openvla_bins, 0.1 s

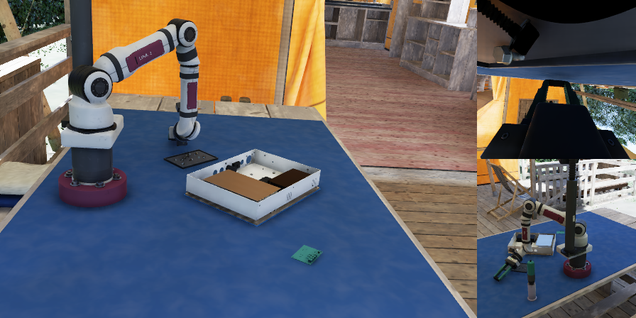R -216 -76 1675, -27 7 96, -96 3 -27, 31. Camera 557, 8 -93 -35

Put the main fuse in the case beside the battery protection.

133 121 124 127 124 129 88
